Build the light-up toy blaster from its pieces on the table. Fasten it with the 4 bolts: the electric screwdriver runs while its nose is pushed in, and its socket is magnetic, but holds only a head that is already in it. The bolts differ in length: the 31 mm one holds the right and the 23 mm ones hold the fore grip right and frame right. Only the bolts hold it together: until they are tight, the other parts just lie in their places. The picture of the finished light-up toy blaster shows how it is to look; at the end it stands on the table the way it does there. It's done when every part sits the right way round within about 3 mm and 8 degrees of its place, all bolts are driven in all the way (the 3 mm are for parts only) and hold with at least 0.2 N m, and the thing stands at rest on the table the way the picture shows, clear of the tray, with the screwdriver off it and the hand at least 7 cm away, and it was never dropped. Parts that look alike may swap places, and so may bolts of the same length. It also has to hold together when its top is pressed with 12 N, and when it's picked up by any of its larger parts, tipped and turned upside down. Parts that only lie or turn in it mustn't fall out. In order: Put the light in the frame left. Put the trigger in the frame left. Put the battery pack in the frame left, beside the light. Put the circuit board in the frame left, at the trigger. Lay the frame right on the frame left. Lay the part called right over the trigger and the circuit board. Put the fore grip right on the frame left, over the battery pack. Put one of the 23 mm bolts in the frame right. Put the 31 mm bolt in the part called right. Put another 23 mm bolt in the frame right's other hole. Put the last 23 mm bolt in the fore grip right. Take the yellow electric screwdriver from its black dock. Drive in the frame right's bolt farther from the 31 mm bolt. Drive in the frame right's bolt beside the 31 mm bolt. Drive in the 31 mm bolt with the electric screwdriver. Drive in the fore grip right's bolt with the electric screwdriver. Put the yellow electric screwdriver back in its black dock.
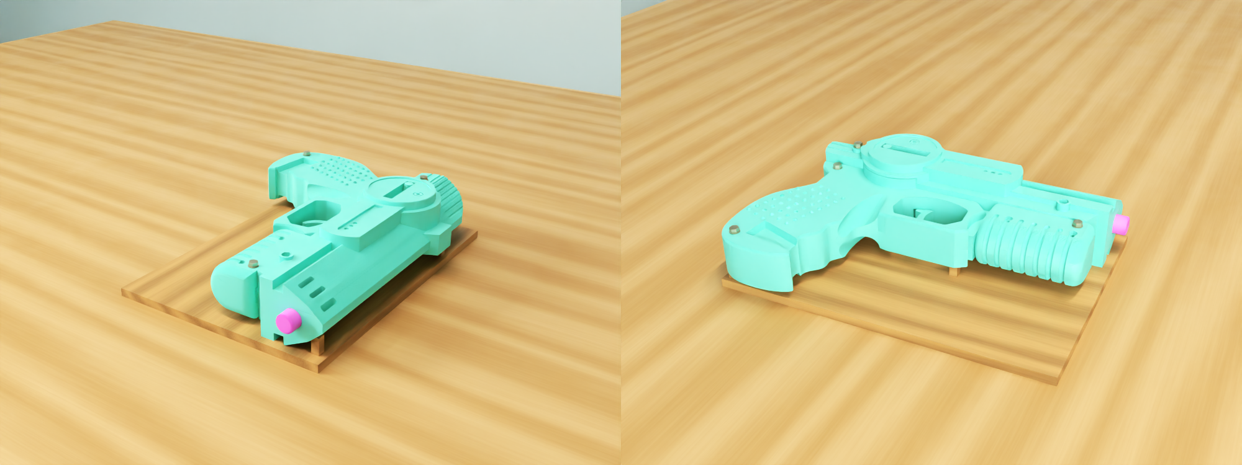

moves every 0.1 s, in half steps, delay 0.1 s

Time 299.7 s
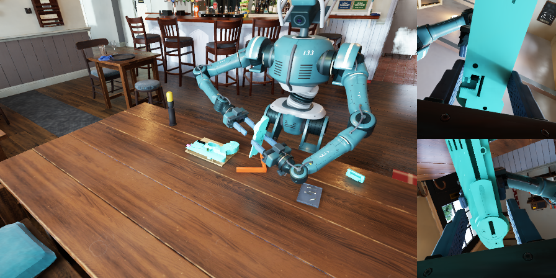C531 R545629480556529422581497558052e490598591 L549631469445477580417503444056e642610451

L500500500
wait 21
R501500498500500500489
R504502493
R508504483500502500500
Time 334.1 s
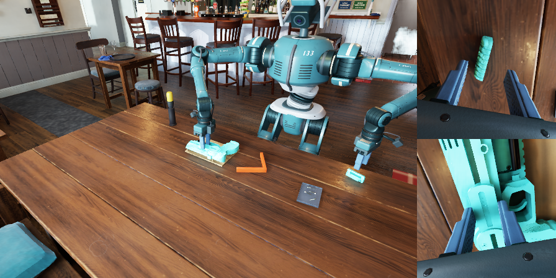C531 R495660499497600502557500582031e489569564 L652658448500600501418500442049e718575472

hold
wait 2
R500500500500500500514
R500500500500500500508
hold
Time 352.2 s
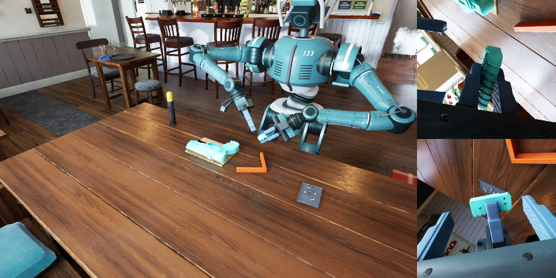C531 R547626479533570436520561577090e487568572 L550635469412547494538562432016e672605449

L474492505511494509500
L486496502507496504500
L494498502
hold
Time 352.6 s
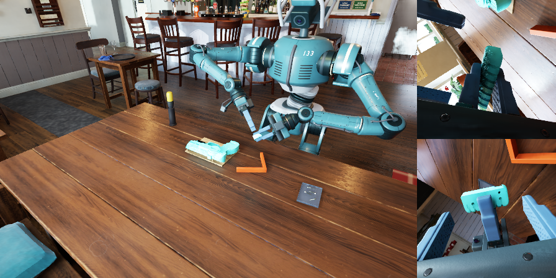C531 R547626479533570436520561577090e487568572 L545634470409542493537570439016e669613452

hold
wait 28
R500500500500500500489
R501502496499498498500
R504506491
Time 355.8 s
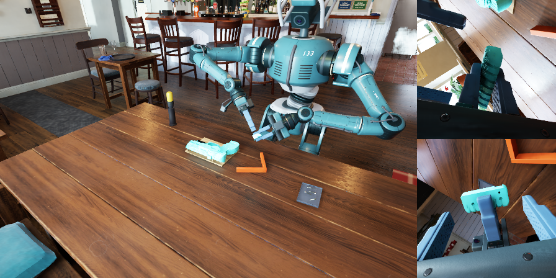C531 R547626479533570436520561577085e487568572 L545634470410542493537570439016e669613452

R508514485
R513520480
R513522478499500498500
R511520480
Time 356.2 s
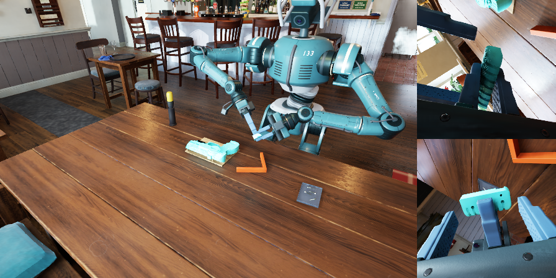C531 R548629476534569436520561577079e487569569 L545634470410542493537570439016e669613452

R507512486
R504506493
hold
hold
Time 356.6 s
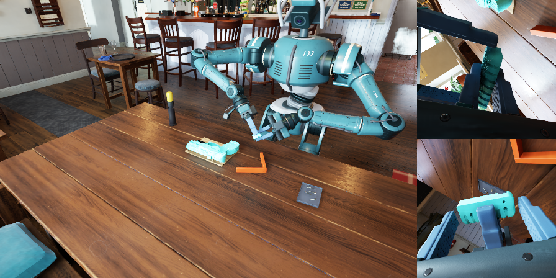C531 R550631473535569436521561577079e488572565 L545634470410542493537570439016e669613452

R500500500500500500460
R500500500500500500460
R500502500500500500460
R500500500500500500460
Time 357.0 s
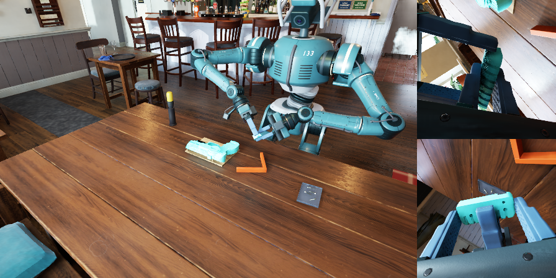C531 R550632473535569436521561577070e488572565 L545634470409542493537570438016e669613452

R500500500500500500490
R500500500500500500490
R499500498500500500490
L500500500
hold
hold
R500500500
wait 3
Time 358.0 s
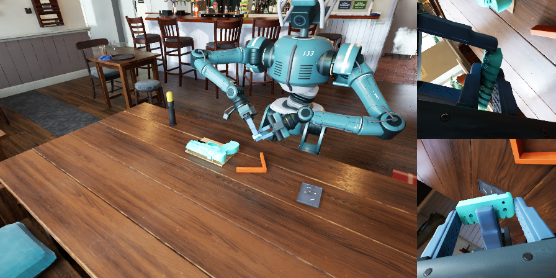C531 R550632473535569436521561577069e488572565 L545634470410542493537570439016e669613452

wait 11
L500500500500500500514
L500500500500500500510
hold
hold
hold
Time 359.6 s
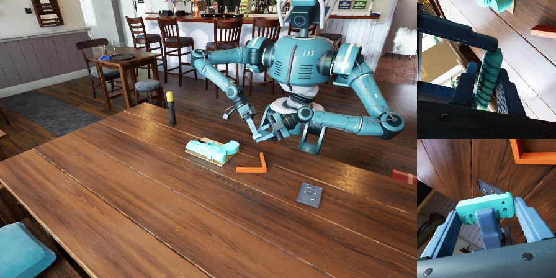C531 R550632472535569436521561577069e488572565 L545634470410542493537570439026e669613452

L506498500e508508508
L513494501
R498500501 L525490501e526506512
R497502503501498502500 L534484501
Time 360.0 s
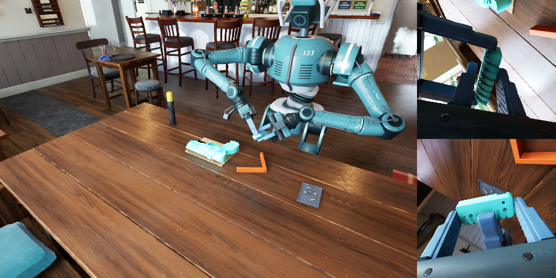C531 R550632472535569436521561577069e488572565 L547633470410542493537570439026e670614453

R488504509502496506500 L540482504e541502514
R478508516503492512500 L540480504
R462512527505486517500e498468515 L532484502
R449518534508482523500 L521488501
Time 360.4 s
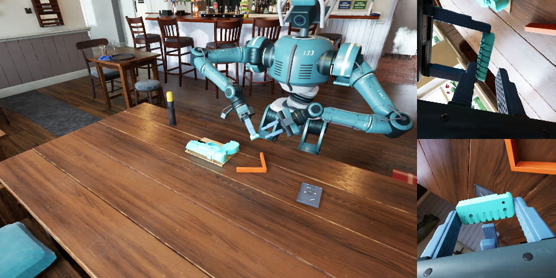C531 R545633476533573440511560579069e488568567 L556629471410542493537570439026e680613456

R442520538509480527500 L511494501
R441522543511478526500
R439522543511476526500 L502500499
R437520544511474526500
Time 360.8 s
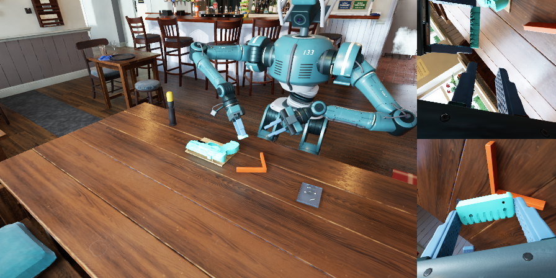C531 R534637483528581449491555583069e487565572 L557628471410542493537570439026e681612456

R438522546513474525500 L500500500
R438522546513474525500
R436522546513472524500
R436522546514472521500
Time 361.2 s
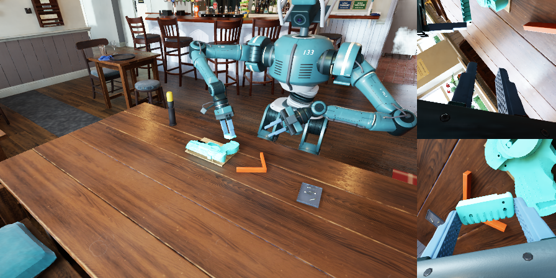C531 R521642493521590461465544583069e486565578 L557628471410542493537570439026e681612456

R438522546514472521500e500494516
R438522546514472521500
R435520544516472521500
R436520546517470518500
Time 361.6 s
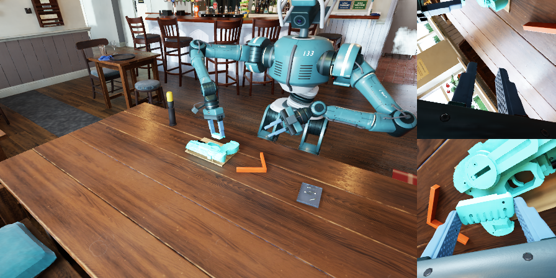C531 R507646503514596474443529577069e486564582 L557628471410542493537570439026e681612456

R438520546517470516500
R438520546517470516500e499512513
R443524542514474515500
R452526536513478511500
